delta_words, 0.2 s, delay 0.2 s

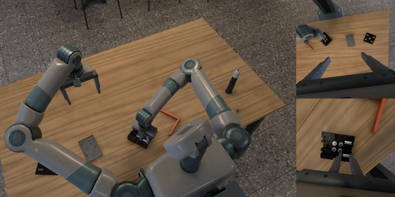R -9 1352 635, 0 100 0, 88 0 -47, 31. L -284 955 666, 0 100 0, -90 0 -45, 128. Base. Camera 1403, 1 83 56, 100 -1 0

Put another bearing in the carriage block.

R right 5 up 21 away 4 ccw 1 L right 4 down 30 near 18 tipnear 2 ccw 1 tipright 1 close 39 B500500500
